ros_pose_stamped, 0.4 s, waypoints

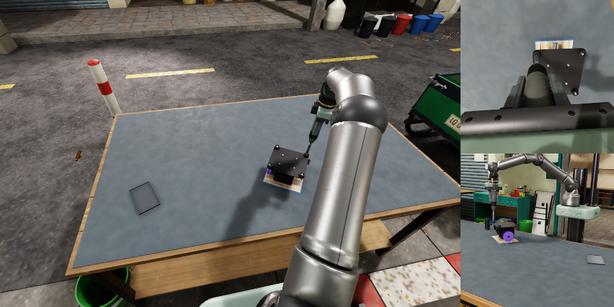R 632 -338 272, 3 3 -100, -87 50 -1, 35. Base. Camera 12 135 841, 69 -13 -71, -18 -98 0
pose: {position: {x: 0.6324, y: -0.3385, z: 0.2720}, orientation: {x: -0.501, y: 0.865, z: 0.005, w: 0.019}}
gripper: {position: 0.0352}
base: {forward: 0.0000, left: 0.0000, turn_left: 0.000}

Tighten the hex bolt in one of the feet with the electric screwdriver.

pose: {position: {x: 0.6323, y: -0.3385, z: 0.2709}, orientation: {x: -0.501, y: 0.865, z: 0.005, w: 0.019}}
gripper: {position: 0.0260}
